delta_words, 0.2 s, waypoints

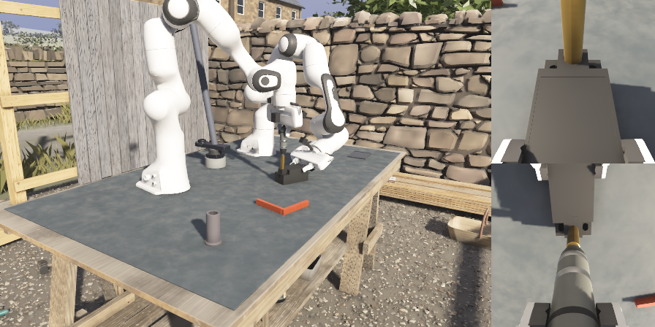R 159 274 1483, 2 100 1, 49 0 -87, 30. L 234 431 1529, -77 44 -47, -52 0 85, 61. Camera 490, 0 27 96, 100 -2 0

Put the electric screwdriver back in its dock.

R left 1 down 1 tipaway 0 close 30 L right 0 tipaway 0 close 10
